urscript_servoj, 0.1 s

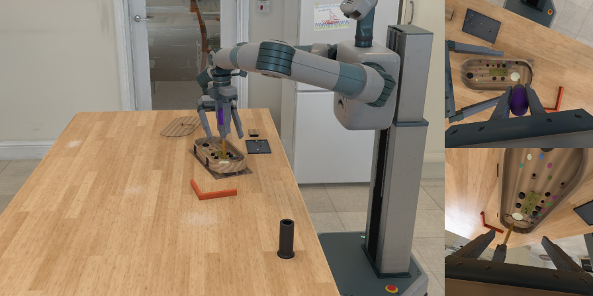R joints 89 28 -95 94 -54 54 110, 572 55 878, -24 68 -69, -87 -47 -15, 128. L joints 113 29 -109 103 -70 78 -81, 579 118 928, -3 -1 -100, -50 87 0, 34. Torso joints 589. Base. Camera 646 1947 1562, -3 -93 -36, -100 4 -1
servoj([1.5484, 0.4932, -1.6525, 1.6434, -0.9404, 0.9505, 1.9177]) # right
rq_move(0) # right
servoj([1.9706, 0.5056, -1.9035, 1.8024, -1.2278, 1.3677, -1.4201]) # left
rq_move(186) # left
set_torso([0.589])
set_base([0.000, 0.000, 0.0000])

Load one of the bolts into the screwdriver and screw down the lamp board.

servoj([1.5437, 0.4302, -1.7115, 1.5978, -0.9387, 0.8952, 2.0935]) # right
servoj([1.9632, 0.5067, -1.9058, 1.8084, -1.2372, 1.3595, -1.4141]) # left
rq_move(206) # left
set_base([0.000, 0.000, -0.0002])
